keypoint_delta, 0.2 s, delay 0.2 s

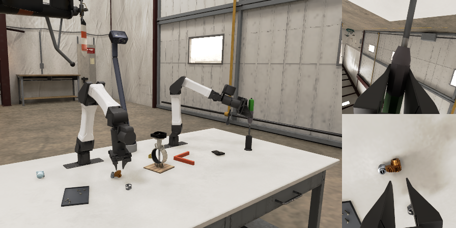R -224 455 1206, 6 100 6, 93 -8 35, 27. L 492 299 1698, 94 31 -16, 16 1 99, 30. Camera 511, 0 17 99, 100 -2 0

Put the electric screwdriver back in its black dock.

R500500500500500500500500500 L496548499496506490499506510
